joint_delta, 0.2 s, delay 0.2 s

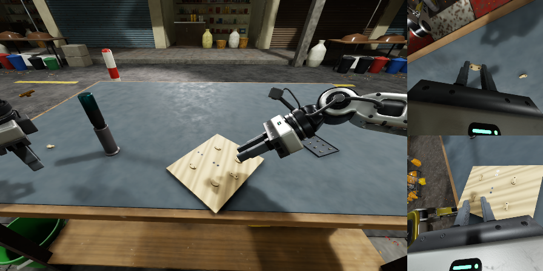R joints 102 56 -106 111 -44 46 -40, 413 -80 102, -1 78 -63, 95 -18 -24, 26. L joints 90 85 -79 104 -88 100 -16, 373 441 85, 1 1 -100, 59 81 1, 26. Torso joints 244. Base. Camera 127 4 371, 80 4 -61, 5 -100 0

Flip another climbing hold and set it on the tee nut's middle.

R246550678463806482011500 L522459512601587491680474 T502 B500500500
